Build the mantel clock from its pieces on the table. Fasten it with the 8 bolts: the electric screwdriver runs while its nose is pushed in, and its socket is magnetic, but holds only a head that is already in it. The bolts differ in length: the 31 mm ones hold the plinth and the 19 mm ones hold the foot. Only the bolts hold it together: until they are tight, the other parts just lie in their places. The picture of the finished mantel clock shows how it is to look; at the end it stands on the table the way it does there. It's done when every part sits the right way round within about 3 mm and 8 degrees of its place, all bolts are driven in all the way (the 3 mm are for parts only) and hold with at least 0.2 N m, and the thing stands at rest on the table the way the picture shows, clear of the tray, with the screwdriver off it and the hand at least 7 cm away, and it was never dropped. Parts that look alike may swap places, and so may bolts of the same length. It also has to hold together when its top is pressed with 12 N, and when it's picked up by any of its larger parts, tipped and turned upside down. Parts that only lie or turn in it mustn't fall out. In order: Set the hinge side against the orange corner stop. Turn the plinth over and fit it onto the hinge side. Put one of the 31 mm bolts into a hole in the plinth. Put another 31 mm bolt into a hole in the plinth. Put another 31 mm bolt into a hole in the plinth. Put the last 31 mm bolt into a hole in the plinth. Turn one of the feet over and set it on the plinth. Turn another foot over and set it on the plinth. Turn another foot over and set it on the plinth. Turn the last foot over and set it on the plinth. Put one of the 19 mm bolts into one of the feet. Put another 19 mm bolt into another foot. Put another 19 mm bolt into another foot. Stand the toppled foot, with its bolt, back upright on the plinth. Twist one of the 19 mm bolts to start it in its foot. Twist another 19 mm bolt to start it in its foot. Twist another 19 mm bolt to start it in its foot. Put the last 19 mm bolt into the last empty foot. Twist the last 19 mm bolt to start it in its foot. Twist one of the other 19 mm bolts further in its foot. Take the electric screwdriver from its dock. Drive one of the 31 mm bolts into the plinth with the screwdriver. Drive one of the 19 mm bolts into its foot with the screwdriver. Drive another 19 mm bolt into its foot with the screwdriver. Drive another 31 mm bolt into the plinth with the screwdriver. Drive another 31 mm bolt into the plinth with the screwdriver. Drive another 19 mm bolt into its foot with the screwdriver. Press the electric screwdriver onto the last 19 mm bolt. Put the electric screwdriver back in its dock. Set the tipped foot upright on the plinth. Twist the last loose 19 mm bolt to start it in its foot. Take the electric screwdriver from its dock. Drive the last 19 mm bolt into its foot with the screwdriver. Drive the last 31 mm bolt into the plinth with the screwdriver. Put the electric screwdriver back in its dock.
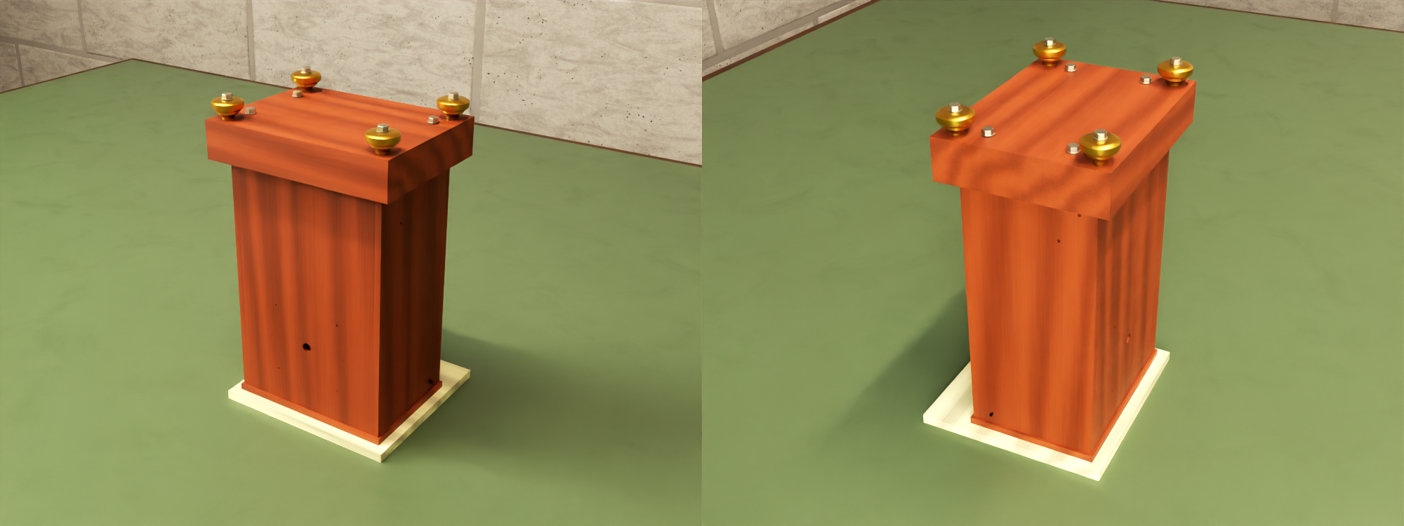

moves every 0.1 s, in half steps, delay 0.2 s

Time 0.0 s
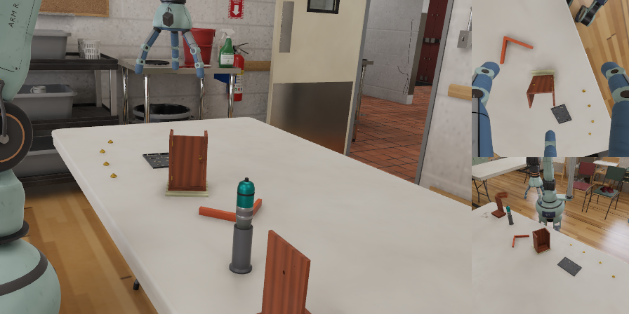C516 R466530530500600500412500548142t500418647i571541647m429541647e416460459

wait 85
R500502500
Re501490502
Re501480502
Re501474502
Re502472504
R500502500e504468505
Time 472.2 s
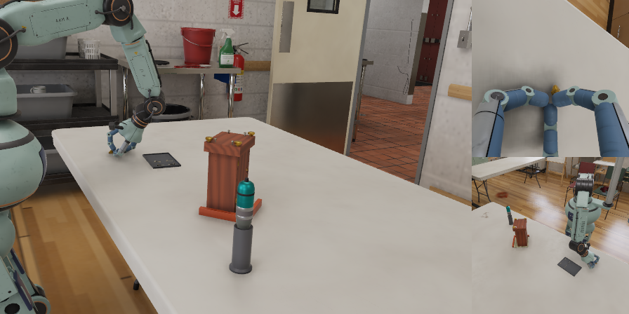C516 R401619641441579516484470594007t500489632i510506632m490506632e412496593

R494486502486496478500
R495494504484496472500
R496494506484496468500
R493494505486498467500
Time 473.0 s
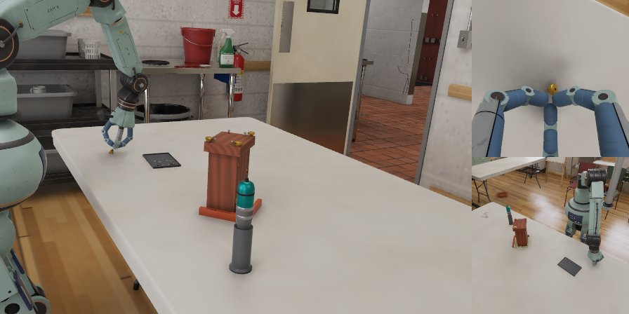C516 R400615643478597498473496596007t500489632i510506632m490506633e396483598

R496494506502500475500
R497496503503500481500
R498496501503502486500
R497498499502502490500
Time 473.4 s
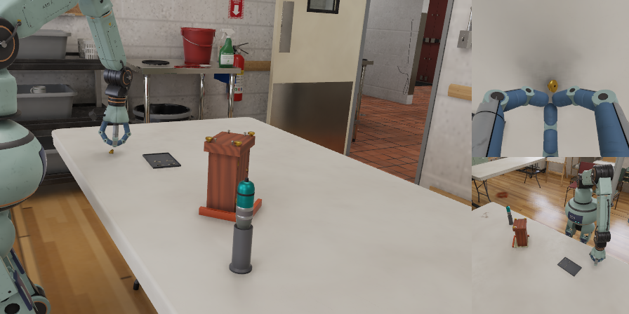C516 R400614644496600499474500596007t500489632i510506632m490506633e389478599

hold
hold
hold
hold
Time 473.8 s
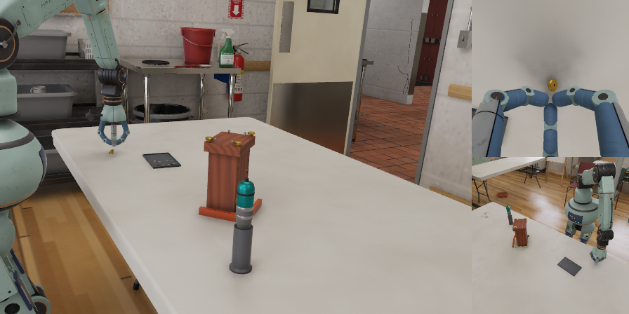C516 R400614643500600500475500597007t500489632i510506632m490506633e387477599

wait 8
R500502500
R494510496
R488516492
R489518494
R495516498
R502510499
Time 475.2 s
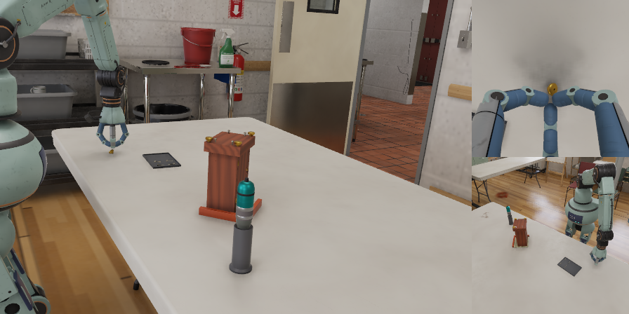C516 R398616642500600500474500597007t500489632i510506632m490506633e387479600

R504504498
R506502498
R506502498
R507504497
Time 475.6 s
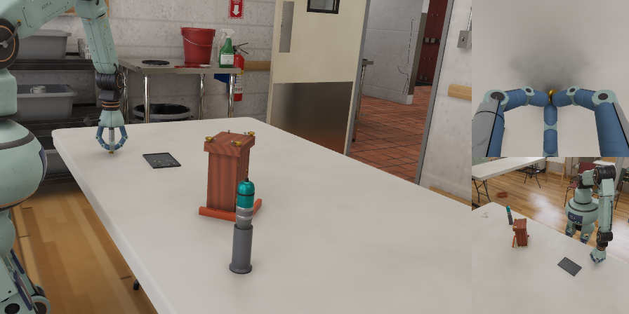C516 R399618642500600500474500597007t500489632i510506632m490506633e387480600

R507504497
R505502496
R503502497
Ri500500501
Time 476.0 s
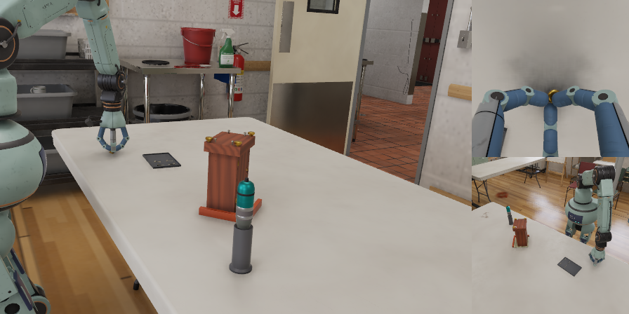C516 R400618641500600500475500597007t500488633i510506632m490506633e388480600

hold
R500498500
R500496500t500498500i503502501m498501499
R499492503
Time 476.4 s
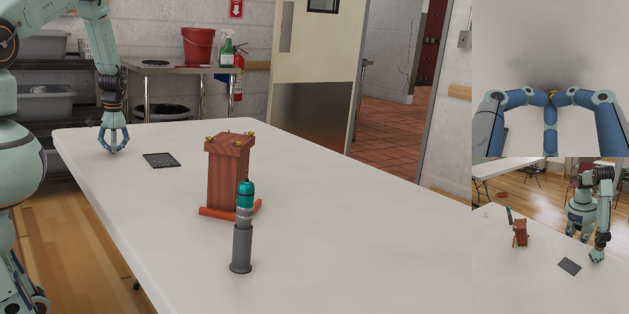C516 R400619641500600500475500597007t500488633i509505632m490506633e389480600

R497488503t500495500i505503500m495503500
R496488502t500495500
R496490502t500495500i504502499m495503500
R496494502t500495500i505502500m495503500
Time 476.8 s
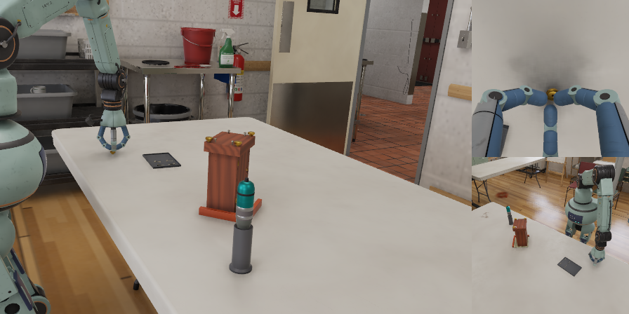C516 R400617641500600500475500597014t500485633i513508633m487507632e388479599

Rm496502500
R498500501
Ri501501500
hold
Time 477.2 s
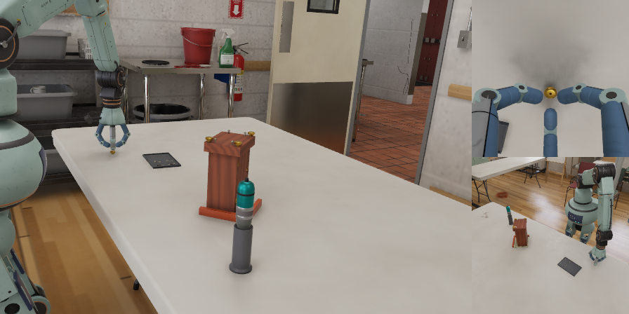C516 R399616642500600500474500597025t500480633i518510633m482510633e387478599

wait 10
R500504500
R500518500
R502528499
R502524499
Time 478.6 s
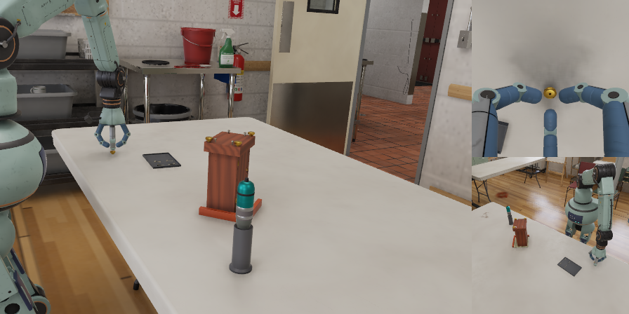C516 R399616642500600500475500597026t500479633i518510633m482511633e388480600

R500518500
hold
R500504500
hold
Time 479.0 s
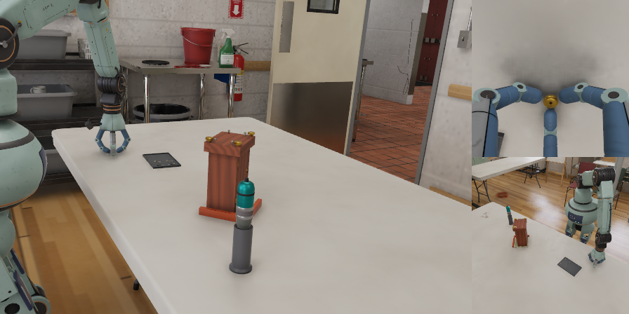C516 R399621642500600500475500597026t500479633i518510633m482511633e388483601

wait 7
R499498498
Rt500505500i496498500m504497500
R500500500
Rt500505500i496498500m504498500
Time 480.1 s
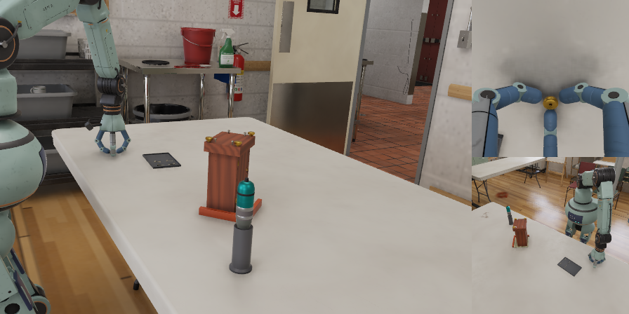C516 R399621641500600500475500597026t500479633i518511633m482511633e388483601

Rt500504500i496497500m505498500
R501500502t500499500i500499500m505498500
Rt500499499i499499499m501500499
Rt500502498i496498497m503498497
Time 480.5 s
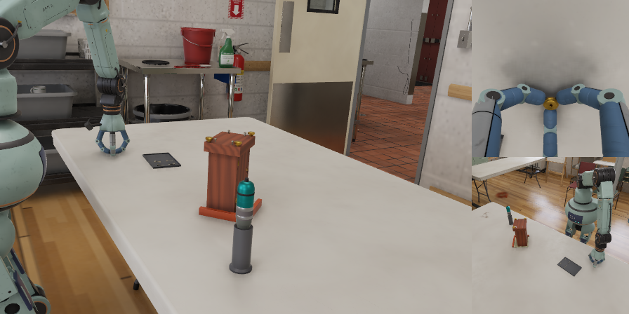C516 R399621641500600500475500597016t500484633i515508633m486508633e388483601

Rt500505497i493497496m504498496
Rt500504498m504497497
hold
Ri495497497
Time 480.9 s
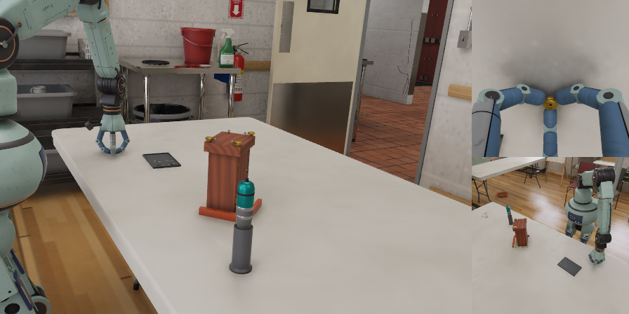C516 R399621642500600500475500597015t500484632i514508632m487507632e388483601

R500502500m505498497
hold
hold
hold
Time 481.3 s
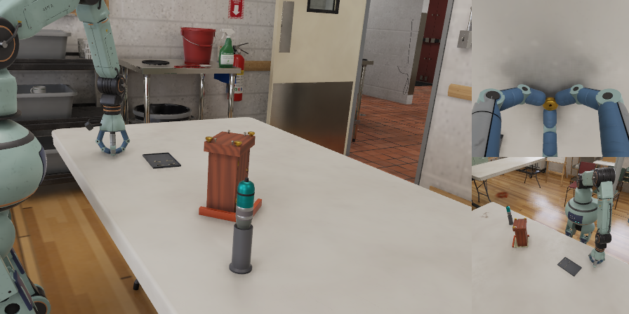C516 R399622642500600500475500597015t500484632i513508632m487507632e388483601

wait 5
R501494497
R505476496498500501500
R516462487
R536460467496502502500
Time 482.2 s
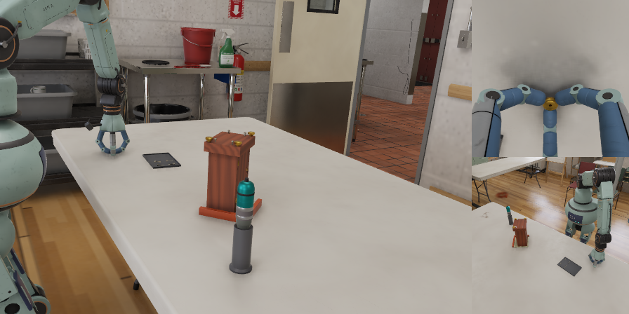C516 R400620641500600500475500597015t500484632i513508632m487507632e388481600

R554462448493504503500i496497497
R567460438490506502500
R573460436490506502500
R571462437493506503500
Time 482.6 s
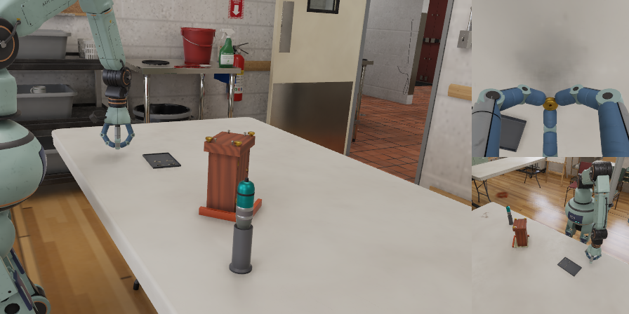C516 R409612633499600496477503597015t500484632i514508632m487507632e395473593

R569462438493508503500
R573462438492508501500
R574464440494508501500
R573466438494508502500m504497497
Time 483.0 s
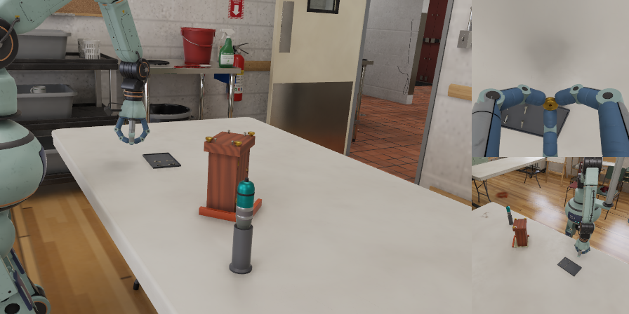C516 R424603619496600491482508598015t500484632i514507632m487507632e403467583

R571466437496508502500
R571464437496510502500m504497498
R570462435496510502500
R572464434497508499500
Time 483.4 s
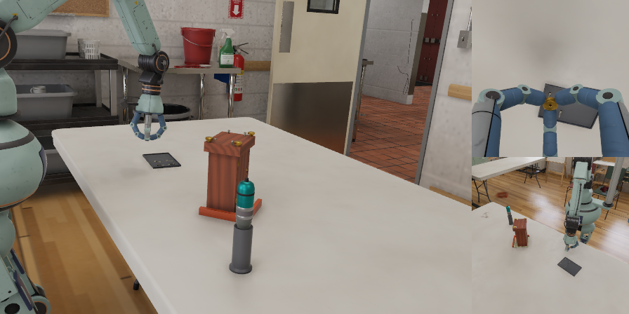C516 R440595605494599489488510599015t500484632i514507632m487507632e411462572

R572466434499508498500
R572466434500508500500
R572466434499508498500
R571468437499508498500i496497498
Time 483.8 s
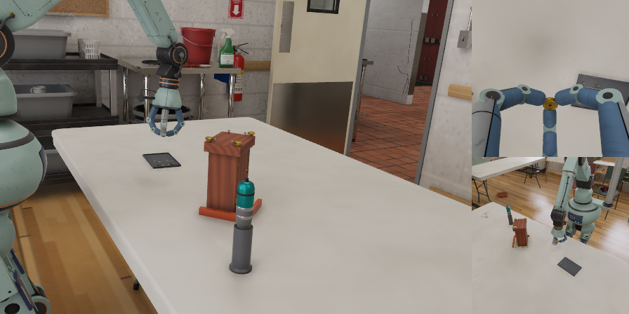C516 R456587590492599489495511599015t500484632i514507632m487507632e416459561

R572466439499508498500
R569466438499506498500
R570464435500506496500
R570464435500506496500
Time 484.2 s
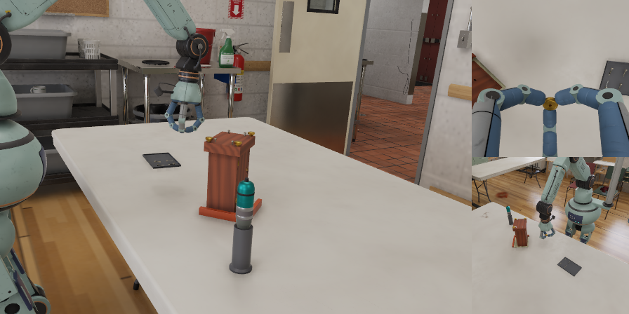C516 R472580576492599490501510599015t500484632i514507632m487507632e421457552

R571462437500506496500
R568464440500504496500
R563466444499504494500
R555472450499504494500
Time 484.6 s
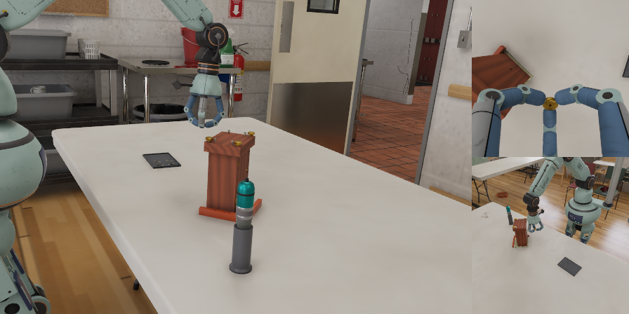C516 R487571562495599491505509599015t500484632i514507632m487507632e425457544

R544482459500502496500
R526502476
R512514488
R506512498
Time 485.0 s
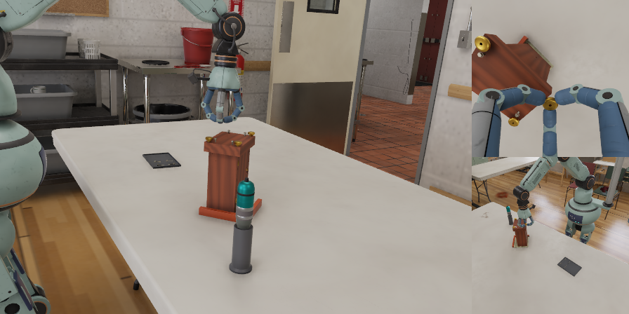C516 R498566551498600491508509599015t500484632i514507632m487507632e428459539

hold
hold
hold
hold
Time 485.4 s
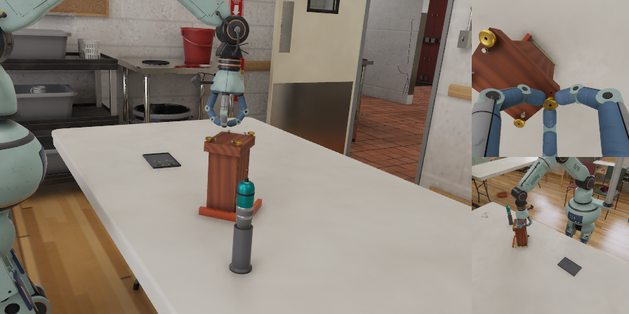C516 R499568551498600491508509599015t500484632i514507632m487507632e428460539

hold
hold
Rm504497497
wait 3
Ri495498497m505498497
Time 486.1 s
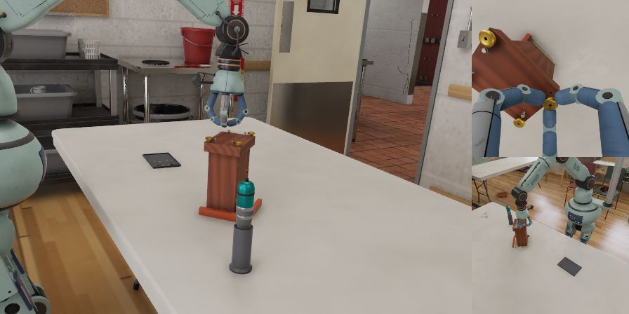C516 R499568551498600491508509599015t500484632i514507632m487506632e428460539

R500508500
R499516498
R499516498
R500514500
R500510500
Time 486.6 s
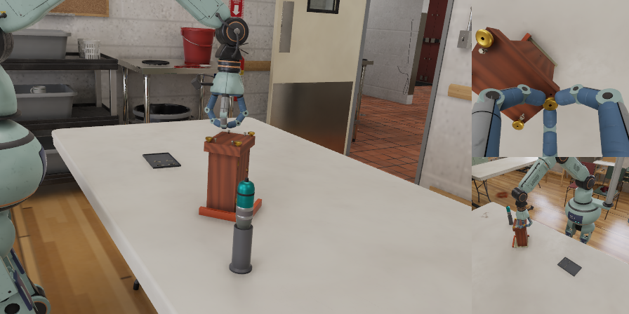C516 R499571551498600491508509599015t500484632i514508632m487507632e429461539

R500506500
hold
R500502500
R500502500
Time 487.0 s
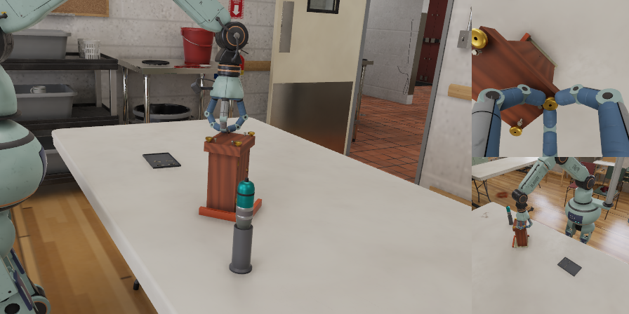C516 R499572551498600491508509599015t500484632i514508632m487507632e430462539

R500502500
hold
hold
hold
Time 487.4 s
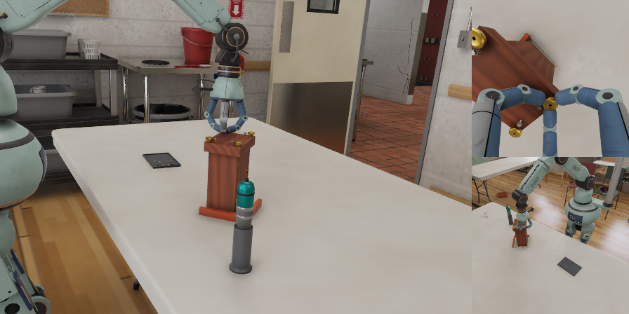C516 R499573551498600491508509599015t500484632i514508632m487507632e430462539

hold
hold
hold
hold
hold
hold
hold
R500502500
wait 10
Rt500502499i497499499m502499499
Rt500501500i499500500m501500500
Rt500498500i502501500m498501500
hold
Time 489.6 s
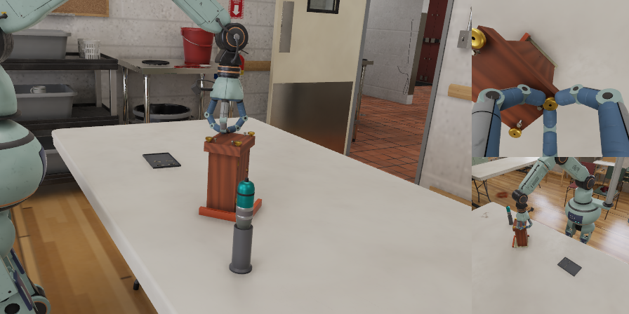C516 R499573551498600491508509599015t500484632i514508632m487507632e430462539

hold
hold
Rt500497500i502501500m497502500
hold
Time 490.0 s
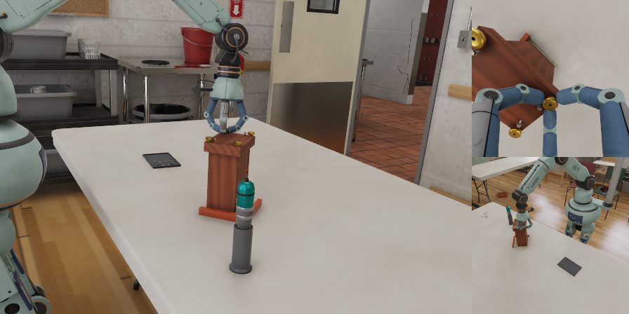C516 R499573551498600491508509599018t500482632i515509632m486507631e430462539

Rt500498500i502501500m497502501
hold
hold
hold
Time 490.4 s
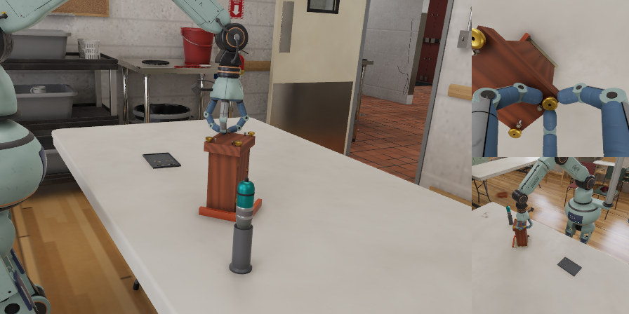C516 R499573551498600491508509599024t500480632i517510632m483509632e430462539

R500496500
R500492500
R500488500
R500482500i500501500
R500478500t500499500
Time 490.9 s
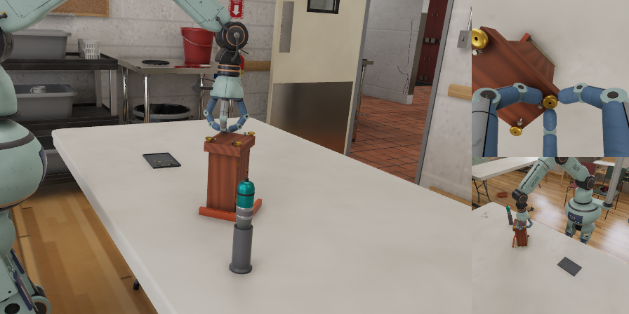C516 R499571551498600491508509599024t500480632i518510632m482509632e429461539

R500476500m500501500
R500480500i501500500
hold
hold
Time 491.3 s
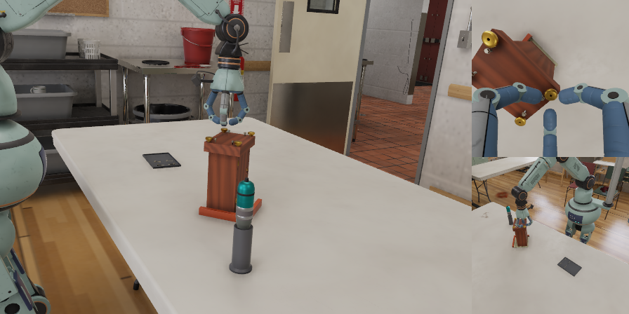C516 R499567551498600491508509599025t500479632i518510632m482510632e428459539

Rm499500500
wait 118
R499498503502502499500
R496490506502508499500
R492486512500514500500
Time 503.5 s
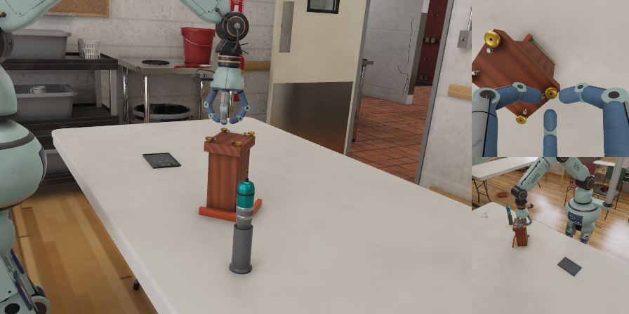C516 R499566551498600491508509599026t500479632i518510632m482510632e427459539

R487498521499524498500
R483512527499532498500
R482518529500534500500
R480518530500534500500
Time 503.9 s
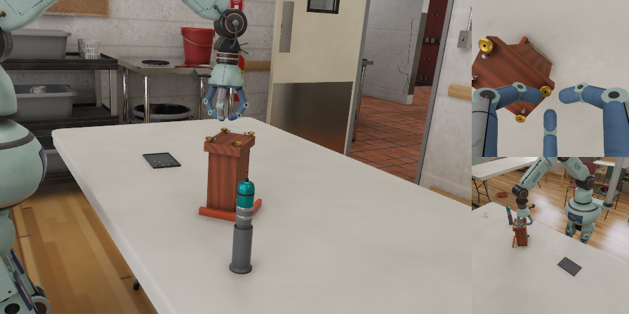C516 R497566554498600492522509597026t500479632i518510632m482510632e426458541

R479520531498536501500
R479520531498536501500
R480518530499536498500
R480518530499536498500
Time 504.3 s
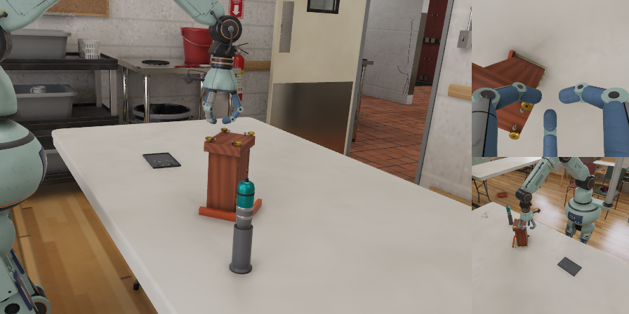C516 R492570561495600491547510588026t500479632i518510632m482510632e426459544

R480518530499536498500
R481520528497536499500
R480520530497536499500
R479520533499536498500t500501500i499500500m501500500
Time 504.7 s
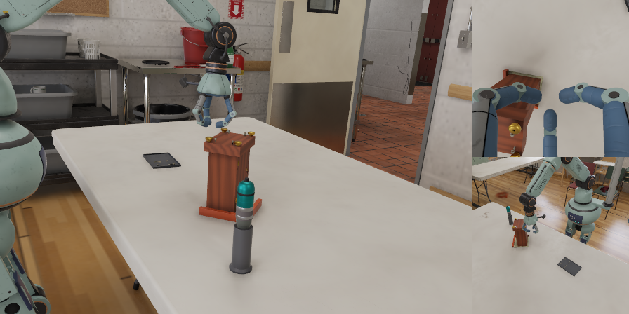C516 R488574568495599491570510571026t500479632i518510632m482510632e426461548

R480520530499536498500t500503499i496498498m504498498
R480520530497536499500t500506497i492496495m508495495
R483518531497536499500t500508496i489494493m511494493
R483518531499536498500i492496496m508496496
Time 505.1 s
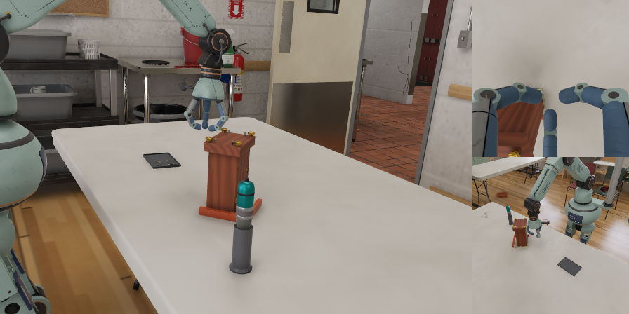C516 R483578574493599491587510548022t500481632i517509631m483509632e425463552

R481518532499536498500t500497503i505503504m495503504
R481518532497534499500t500494504
R479518531497536499500
R479520531497536499500
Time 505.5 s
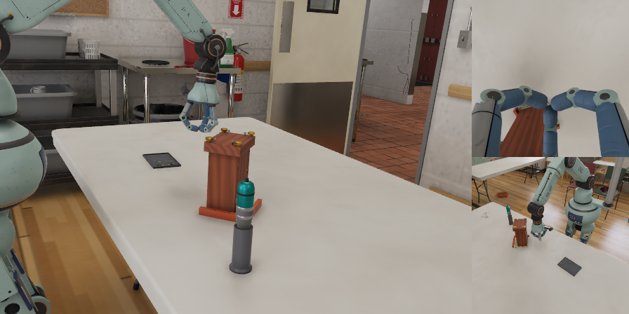C516 R479582582492599491597510522012t500485630i511507629m489507629e425465556

R480520530497534497500
R482520529497536497500
R480518530497536497500
R480518530498536496500
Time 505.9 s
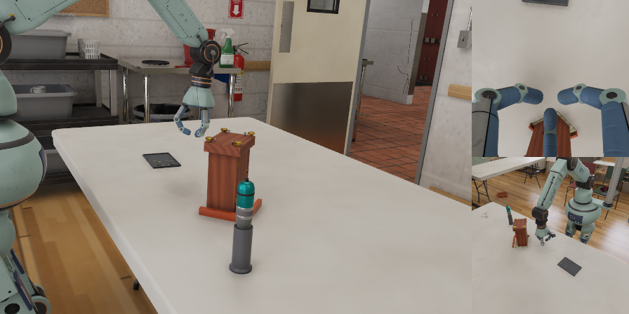C516 R475587589491599491599509495022t500481632i516510632m484509632e425467561

R479518531499536498500
R479520531497536499500t500501500
R481520532497534497500t500505498i495497497m506497497
R480518530497536497500t500510494i488493492m512493492
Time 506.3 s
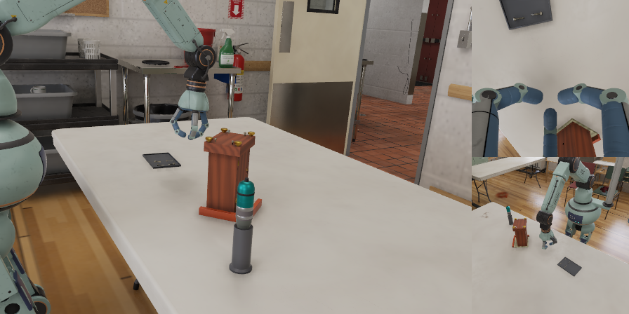C516 R470591595490599491594506467023t500481632i516510632m483509632e424470565

R479518531498536496500t500514491i482489486m518490486
R479520531498536496500t500511494i486492490m514492490
R479518531499536498500t500495505i506504507m493504507
R480516530499534498500i507504507
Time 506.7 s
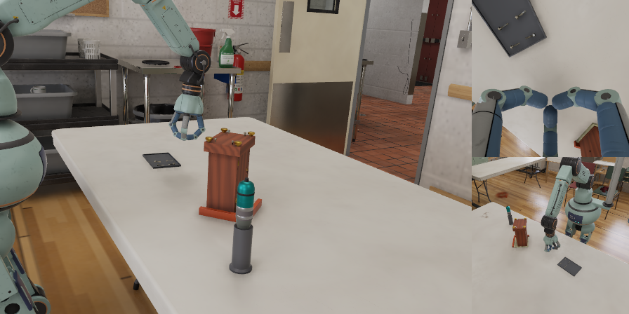C516 R466595602490599491582503442000t500491626i507504625m493503626e423473570

R480518528497536497500
R479520531497536497500t500497502
R480520530498536496500
R480520530498536496500
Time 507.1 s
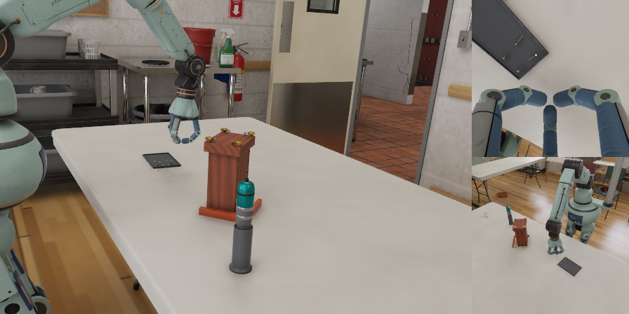C516 R461599609490599492563500422013t500485632i512507632m487507632e421476574

R480520530498536496500
R482520529498536496500
R480518530499536498500
R480518530499536498500
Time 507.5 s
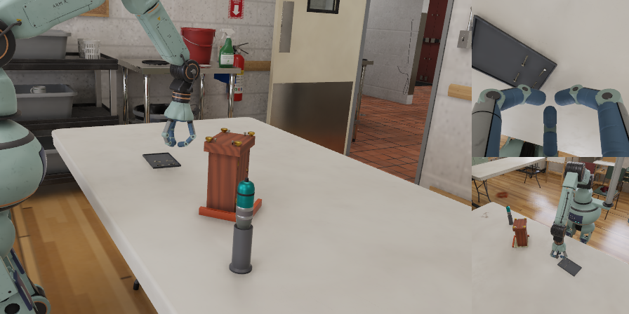C516 R457604616491599493539497408015t500485633i513507632m486507633e420479578

R480518530498534496500
R481518528498532496500
R484520524499530498500
R488522518499524498500
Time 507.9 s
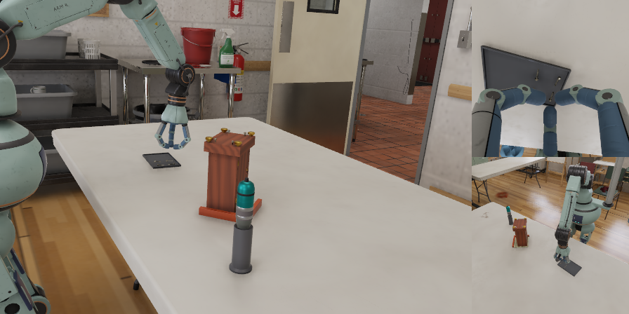C516 R453608622491599494513495401015t500485633i513507632m486507633e418483582

R492530508500514500500
R494532502
R498518501
hold
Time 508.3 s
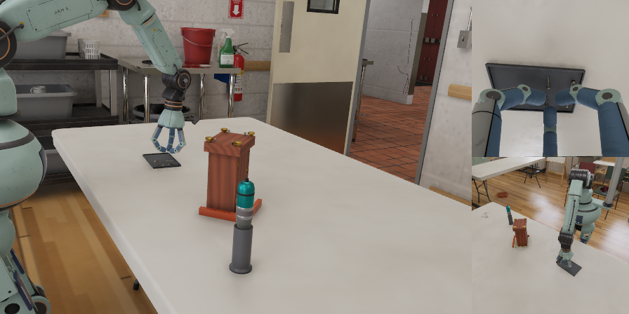C516 R450614626490599495498494400015t500485633i513507632m486507633e418488585

hold
hold
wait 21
R500510500501500497500
R496524500501502497500
